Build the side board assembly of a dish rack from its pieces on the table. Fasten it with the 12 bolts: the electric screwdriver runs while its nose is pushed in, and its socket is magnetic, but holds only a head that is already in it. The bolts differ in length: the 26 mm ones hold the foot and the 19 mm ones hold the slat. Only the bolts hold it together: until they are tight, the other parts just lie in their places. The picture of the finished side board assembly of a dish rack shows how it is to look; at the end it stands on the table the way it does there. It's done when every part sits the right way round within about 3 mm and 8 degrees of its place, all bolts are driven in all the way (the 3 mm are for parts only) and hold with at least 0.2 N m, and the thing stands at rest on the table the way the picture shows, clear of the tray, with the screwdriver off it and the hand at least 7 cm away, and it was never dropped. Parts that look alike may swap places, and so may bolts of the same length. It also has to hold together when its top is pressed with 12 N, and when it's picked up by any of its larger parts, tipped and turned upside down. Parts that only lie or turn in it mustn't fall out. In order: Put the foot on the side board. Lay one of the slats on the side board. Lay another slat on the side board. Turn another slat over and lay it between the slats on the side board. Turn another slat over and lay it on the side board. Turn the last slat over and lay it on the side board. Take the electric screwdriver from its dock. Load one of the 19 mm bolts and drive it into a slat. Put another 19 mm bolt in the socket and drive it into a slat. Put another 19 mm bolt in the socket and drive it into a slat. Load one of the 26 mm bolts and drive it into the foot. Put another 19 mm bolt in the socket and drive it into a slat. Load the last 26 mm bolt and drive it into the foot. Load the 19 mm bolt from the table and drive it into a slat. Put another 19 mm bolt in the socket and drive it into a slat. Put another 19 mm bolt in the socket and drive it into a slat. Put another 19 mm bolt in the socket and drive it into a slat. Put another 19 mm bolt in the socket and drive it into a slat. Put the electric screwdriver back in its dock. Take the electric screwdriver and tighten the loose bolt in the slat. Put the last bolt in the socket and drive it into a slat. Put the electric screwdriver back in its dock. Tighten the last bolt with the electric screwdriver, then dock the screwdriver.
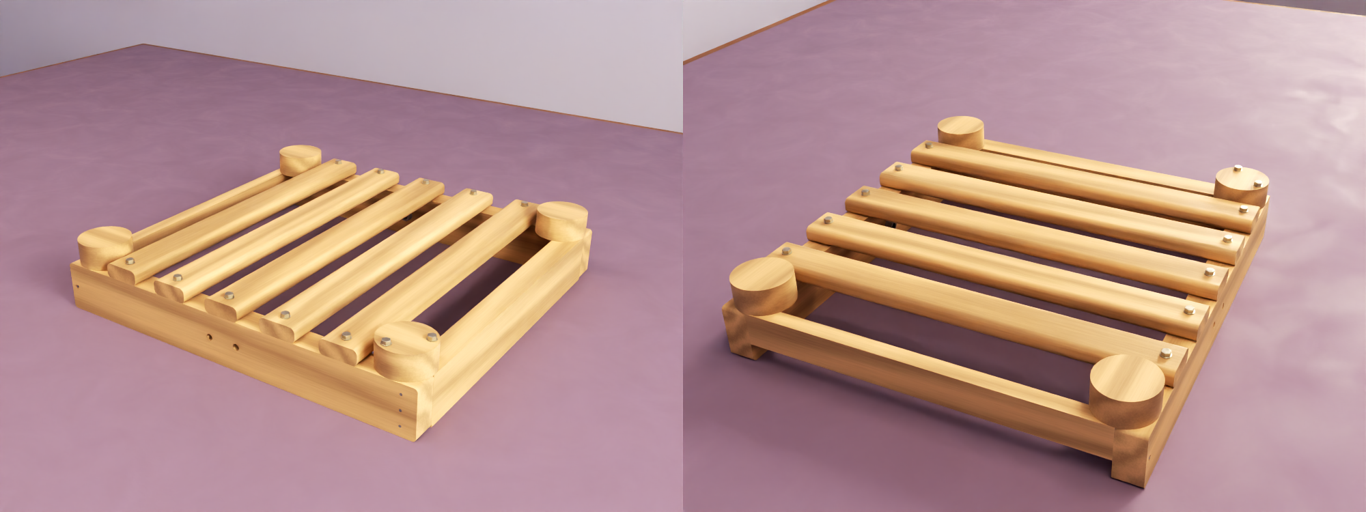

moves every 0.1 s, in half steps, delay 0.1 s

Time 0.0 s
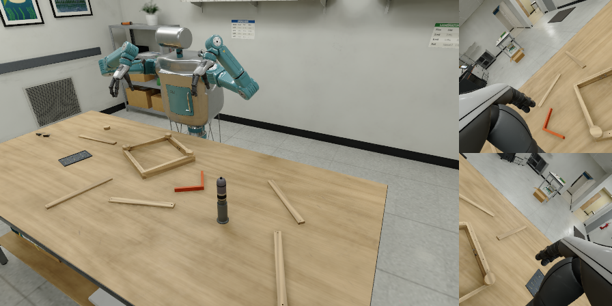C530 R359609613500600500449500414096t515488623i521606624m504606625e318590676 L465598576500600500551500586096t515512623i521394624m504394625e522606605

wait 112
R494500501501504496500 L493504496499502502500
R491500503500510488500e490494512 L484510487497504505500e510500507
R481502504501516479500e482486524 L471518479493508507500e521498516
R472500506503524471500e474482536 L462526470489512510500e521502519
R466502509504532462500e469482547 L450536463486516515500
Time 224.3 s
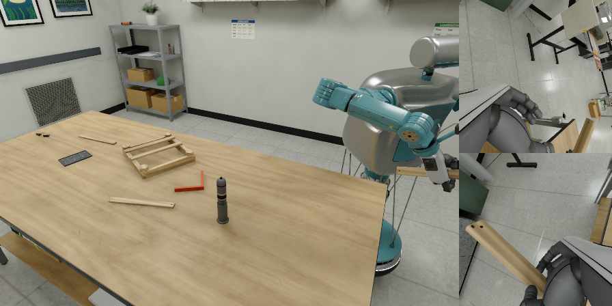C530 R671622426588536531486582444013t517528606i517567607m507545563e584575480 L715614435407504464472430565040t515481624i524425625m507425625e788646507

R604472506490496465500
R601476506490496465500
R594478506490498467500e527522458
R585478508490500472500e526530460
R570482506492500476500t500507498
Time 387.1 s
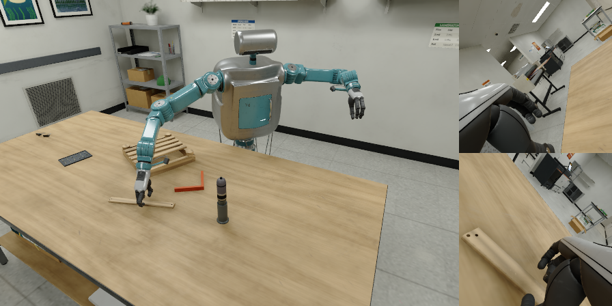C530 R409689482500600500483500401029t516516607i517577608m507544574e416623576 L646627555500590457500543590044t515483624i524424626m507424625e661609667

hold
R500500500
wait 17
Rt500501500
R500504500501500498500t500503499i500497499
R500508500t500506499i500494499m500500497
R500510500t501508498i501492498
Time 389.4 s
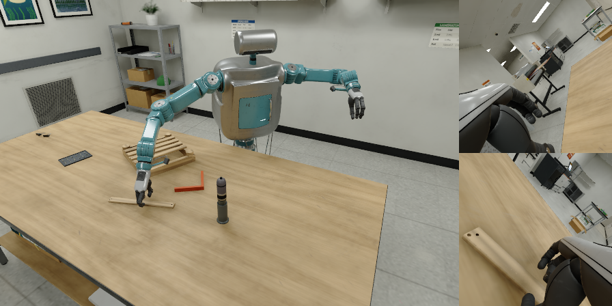C530 R409689482500600500483500401028t516518607i517577607m507544574e416624576 L646627555500590457500543590044t515483624i524424626m507424625e661609667

R500510500t500508499i501493499m500500497
R500512500t500498501i500502501m500499500
R500512500i499504502m500500504
R500512500
R498512499
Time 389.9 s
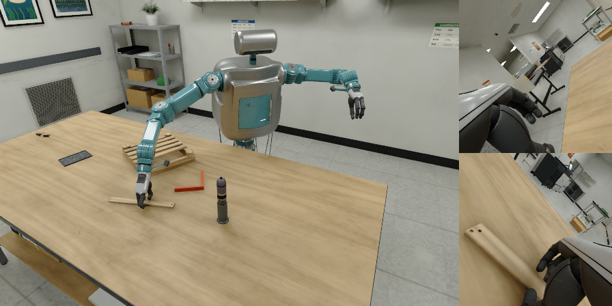C530 R409692482500600500483500401021t517522606i517572607m507543572e417625575 L646627555500590457500543590044t515483624i524424626m507424625e661609667

R498512499
R500512500
R500500500
Ri500502501
hold
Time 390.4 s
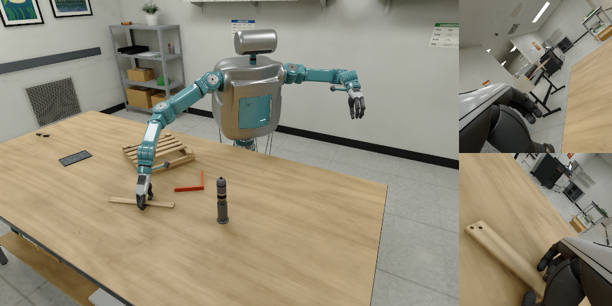C530 R409694482500600500483500401023t516520606i517573607m507544575e417626575 L646627555500590457500543590044t515483624i524424626m507424625e661609667

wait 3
Rt500501500i499500501
R500502500t500502500i500499500m500500499
Rt500505499i500496499m500500498
Rt500507498i501494498m500500497
Rt501508498i501493498m500500497
Ri501494499m500500497
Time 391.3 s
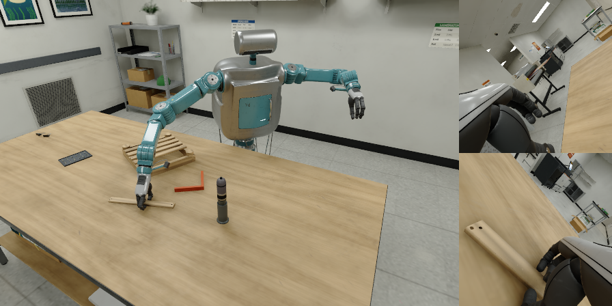C530 R409694482500600500483500401017t516524606i517570607m507544573e417626575 L646627555500590457500543590044t515483624i524424626m507424625e661609667

Rt501505499i501495499m500500497
Ri501495499m500500497
R500500500t501506499i501494499m500500497
Ri501493498m500500497
Rt501507498m500500497
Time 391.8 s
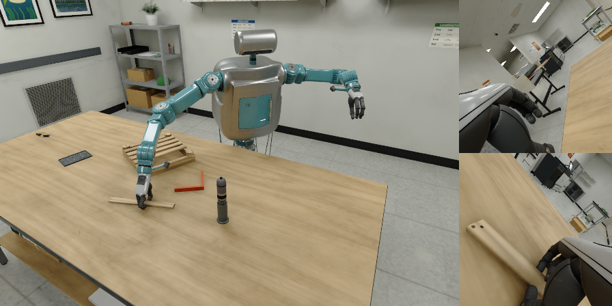C530 R409694482500600500483500401013t517528606i518567607m507544568e417626575 L646627555500590457500543590044t515483624i524424626m507424625e661609667

Ri501493498m500500497
Rm500500497
Rm500501498
Rt500507498i501492497
hold
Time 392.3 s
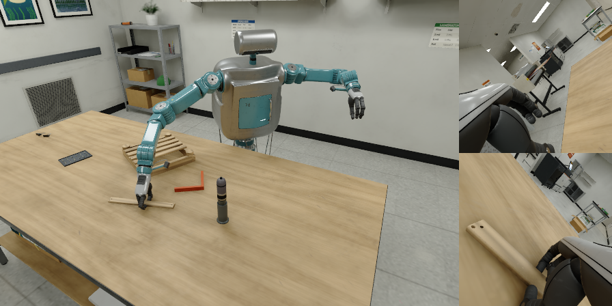C530 R409694482500600500483500401013t517528606i518567607m507545563e417626575 L646627555500590457500543590044t515483624i524424626m507424625e661609667

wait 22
L498500499i500501500
R500498500 L493498500500498507500
R501490503 L484498499499494516500t501498500
R501474503 L471496497500490526500t501499500i500501500m500501500
R502458501 L459496497500486536500m499500500
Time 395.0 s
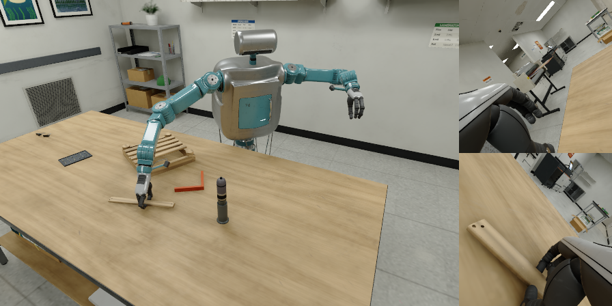C530 R409692482500600500483500401013t517528606i517567607m507545563e417626575 L643627555495590457493543590043t515482624i524424626m507424625e661609667

R503442499 L447496497501482546500t500496500i500503500m500502500
R509434501501500498500 L443498496504480553500t500492499i500504499m500504499
R521430509503500492500 L440500497504480555500t500492499i500504499
R536436514506502487500 L440504497507480555500t500502500i500498500m500500501
R557446523507504483500 L438502496509482556500m500498501
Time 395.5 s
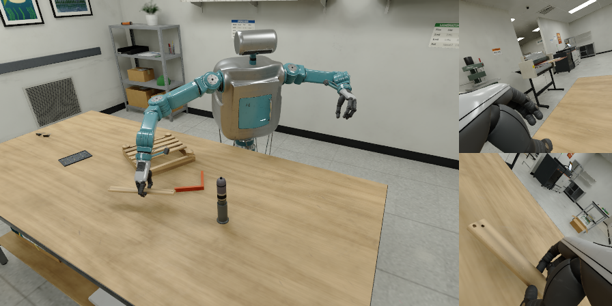C530 R412676483504600501483502402013t517528606i517567607m507545563e412618578 L628626554463582456461530587032t515475624i524429625m507427624e661612663

R575454528509504479500 L439506494510482557500
R585460531511504476500 L438508496513484556500
R588462534510504473500 L438510496514486555500
R590466535510504473500 L437512497516488556500t500501500
R591466536512504474500 L437516497519490555500e493524478
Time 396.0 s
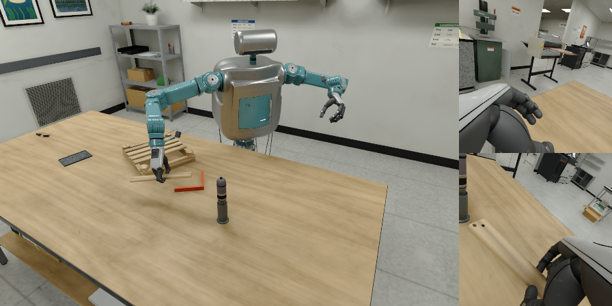C530 R434665491524597508480513403013t517528606i517567607m507545563e409612581 L610627552433559456442495581039t515480624i524425625m507425625e660619657

R591468533512504474500 L438518496519492555500
R589470532512504474500 L435518493519494555500
R589472532513502473500 L437522494522496555500
R590472530513502473500 L437524494523498553500
R591470533512504474500 L439522494520500549500
